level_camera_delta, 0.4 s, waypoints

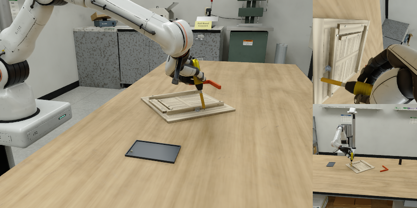R 151 252 972, 73 49 47, -63 23 75, 24, tips 22 44 176, 34 91 178, 10 89 178, -14 61 80, -31 59 73. Base. Camera 1167, 0 34 94, 100 1 0

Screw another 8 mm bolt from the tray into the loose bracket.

R513494523513511522485t502534487i498483494m498483492r500500499l501500500 B500500500
